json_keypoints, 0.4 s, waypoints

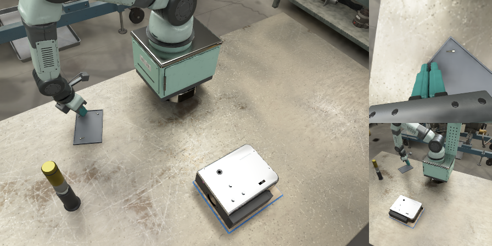R -46 -379 21, -12 28 -95, 92 40 0, 6. Camera 662 -489 829, -46 40 -80, 57 82 8
{"arm": {"points": [-30.9, -412.2, 135.1, -57.4, -384.1, 20.8, -33.6, -373.6, 20.8]}}

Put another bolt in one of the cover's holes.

{"arm": {"points": [-18.9, -412.2, 154.7, -43.1, -383.2, 40.3, -24.9, -374.9, 40.4]}}
